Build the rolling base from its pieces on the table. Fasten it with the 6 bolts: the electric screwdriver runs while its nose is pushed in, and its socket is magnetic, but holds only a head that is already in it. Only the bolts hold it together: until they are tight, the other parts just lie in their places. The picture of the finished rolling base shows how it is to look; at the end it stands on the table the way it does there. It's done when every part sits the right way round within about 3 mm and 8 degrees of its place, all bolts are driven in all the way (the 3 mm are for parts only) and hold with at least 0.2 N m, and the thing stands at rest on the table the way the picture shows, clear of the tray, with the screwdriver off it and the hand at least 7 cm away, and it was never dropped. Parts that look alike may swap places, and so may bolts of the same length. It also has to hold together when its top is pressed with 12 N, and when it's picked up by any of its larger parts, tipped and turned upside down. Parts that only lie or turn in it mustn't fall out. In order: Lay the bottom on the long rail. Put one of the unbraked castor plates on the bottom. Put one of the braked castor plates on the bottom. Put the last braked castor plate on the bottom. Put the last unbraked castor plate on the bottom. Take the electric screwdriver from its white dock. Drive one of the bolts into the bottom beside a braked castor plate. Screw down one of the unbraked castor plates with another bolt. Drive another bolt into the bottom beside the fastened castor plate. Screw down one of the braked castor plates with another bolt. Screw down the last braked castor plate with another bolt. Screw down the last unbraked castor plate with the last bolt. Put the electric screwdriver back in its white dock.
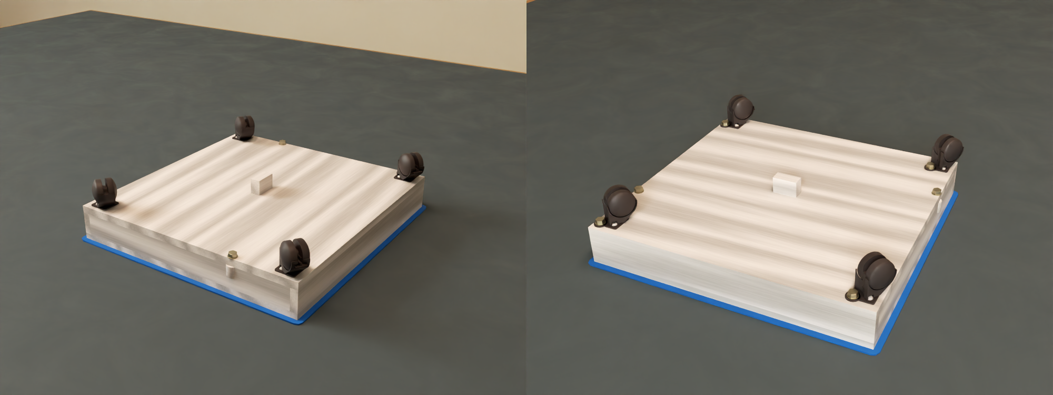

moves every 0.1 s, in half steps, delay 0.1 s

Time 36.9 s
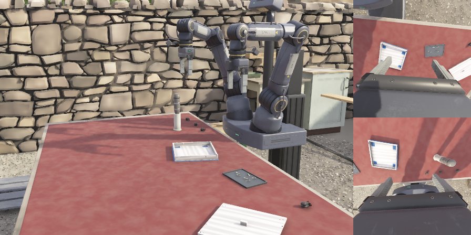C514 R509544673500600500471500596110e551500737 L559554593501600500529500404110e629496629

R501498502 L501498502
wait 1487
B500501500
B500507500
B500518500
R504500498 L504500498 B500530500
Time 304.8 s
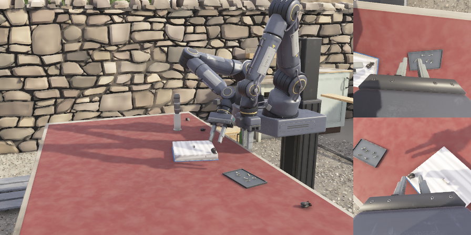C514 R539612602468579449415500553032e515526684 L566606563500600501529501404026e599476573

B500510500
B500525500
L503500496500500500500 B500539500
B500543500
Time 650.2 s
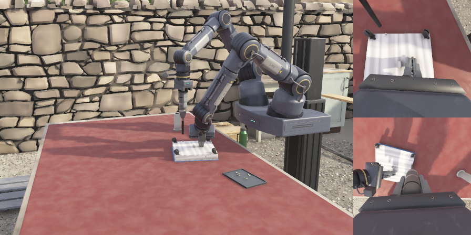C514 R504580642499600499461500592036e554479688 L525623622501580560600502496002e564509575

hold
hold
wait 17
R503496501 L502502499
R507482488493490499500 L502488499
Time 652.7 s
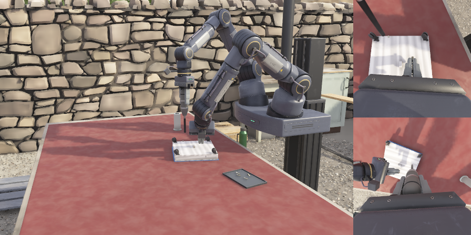C514 R507575637501599489450510586036e554477692 L524617620500579562600502497002e567505574

R522454457473470504500 L477452451529488502500
R521454455474472506500 L478472448533488500500
R523460454476472505500 L479492450533488500500
R518486458480478505500 L482504457529490502500
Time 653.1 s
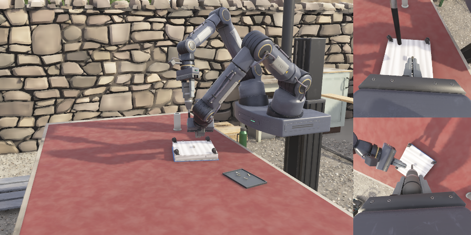C514 R511566627503596471433523570036e555476699 L520608610494565576600502506002e573509563

R514516463486486504500 L487508467521492501500
R509532472 L492506484512494501500
R505532482 L498502496504498500500
R504520494
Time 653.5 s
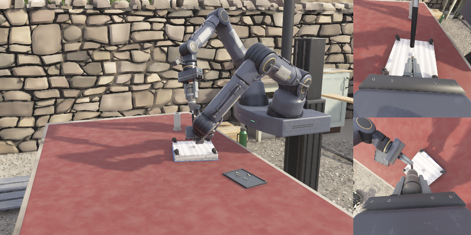C514 R514568619505592462425528559036e552477698 L517609603489551585599501512002e575519556

R503506501
hold
hold
hold
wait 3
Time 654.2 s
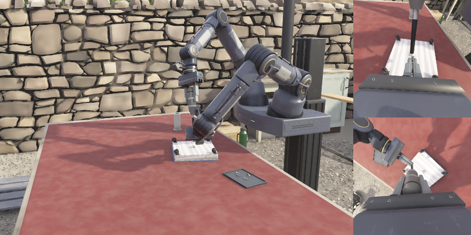C514 R514571618504592462425528560036e551478697 L517609603489551585599501512002e575519556

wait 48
R503500501
R505504502
R507508501
R506508499 L501496502
R504506500
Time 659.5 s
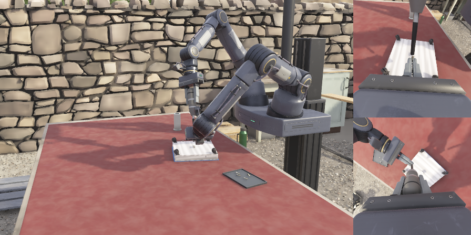C514 R515572617504592462425528560036e551479696 L517609603489551585599501512002e575519556

R503504501
hold
R501500502
R504500503
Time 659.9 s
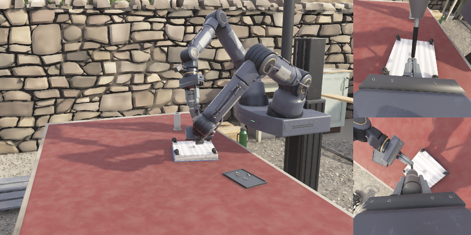C514 R515574617504592462425528560036e550479696 L517609603489551585599501513002e575519556

R507502506
R502500504
R495500503
R496498497
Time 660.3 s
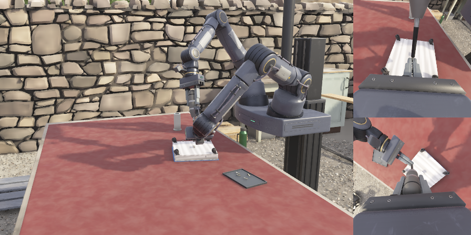C514 R515574617504592462425528559036e550479696 L517609603489551585599501512002e574519556

R504496494
R509498500498500501500
R510500507
R502500508
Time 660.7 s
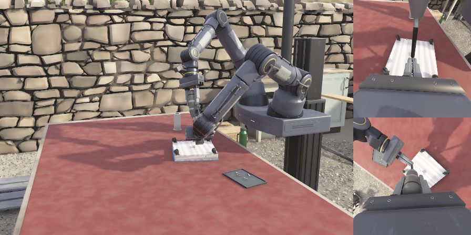C514 R516574617504592462425528560036e550479695 L517609603489551585599501512002e575519556

R495500503
R496498495
R505496491
R506496495500514496500 L504496503
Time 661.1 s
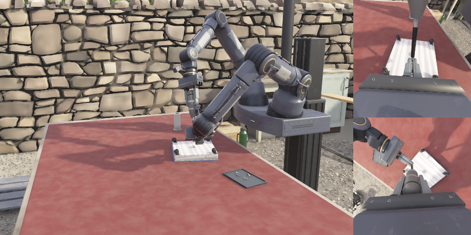C514 R515574617505592462425529559036e549480696 L516609603489551585599501513002e575519556

R505500502499528489500
R502500504498534486500
R501500502500536485500
R503498501500536485500
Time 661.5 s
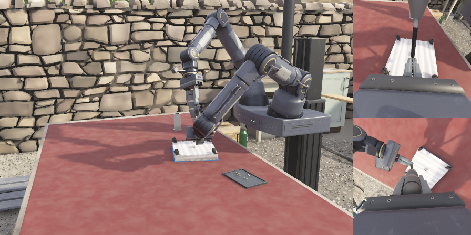C514 R515574617505592462440533573036e551479695 L517609603489551585599501513002e575519556

R503498501500536487500
R503498501500536487500
R501498502500532487500
R501498502500522491500
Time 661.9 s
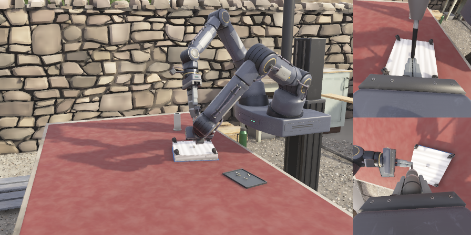C514 R515574617504592461466538586036e553478693 L517609603489551585599501512001e575519556

hold
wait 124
L502498504500500500514
L502498504500500500508
L501498502
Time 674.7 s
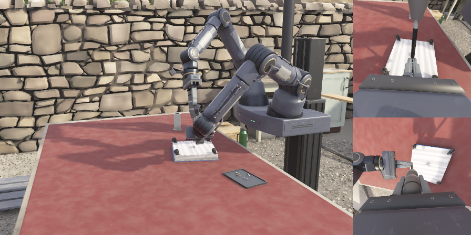C514 R515574617504592462472538588036e554478692 L517609603489551585599501513002e575519556

hold
L502498499
R501482506 L505490487
R504468509500498500500 L510480469496500500500
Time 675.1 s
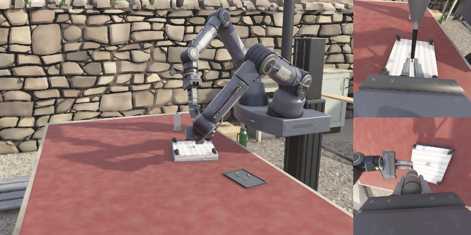C514 R515574617504592462472538588036e554478692 L517609603489551585599501512009e575519556

R521470497508492503500 L528476456485498496500
R540486477517486508500 L547474449476496491500
R554498459520482510500 L557474443468494488500
R558502453522480510500 L561474441465494487500
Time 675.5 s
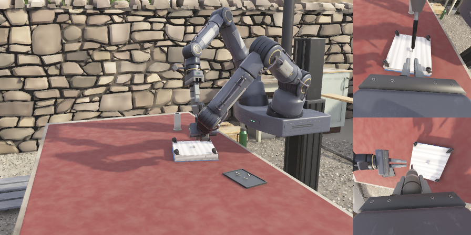C514 R519570615504595468467532589036e558476690 L522605594489559580599499514009e580510556

R560504454524478509500 L561476441464494488500
R559504455523478507500 L559482442464494490500
R559504452523478507500 L560492439463494491500
R555508457520478506500 L563504440464492490500
